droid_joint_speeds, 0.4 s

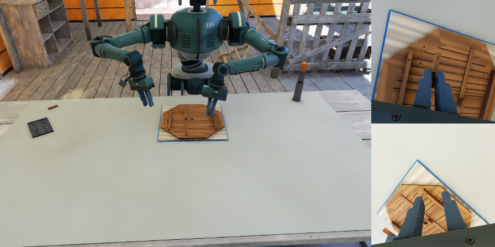R joints 82 60 -79 103 -88 80 -99, 480 -255 159, 12 23 -97, -61 -75 -25, 28. L joints 79 30 -90 106 -114 69 79, 471 27 91, 28 -25 -93, -4 -97 25, 7. Torso joints 343. Base. Camera 1610 -129 793, -83 3 -55, 5 100 -1

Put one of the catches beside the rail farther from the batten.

[0.19, 0.10, -0.23, -0.27, -0.11, 0.35, 0.34, 0.75, 0.07, -0.31, -0.29, -0.28, -0.15, 0.24, 0.01, 1.00, -0.016, 0.000, 0.000, 0.000]
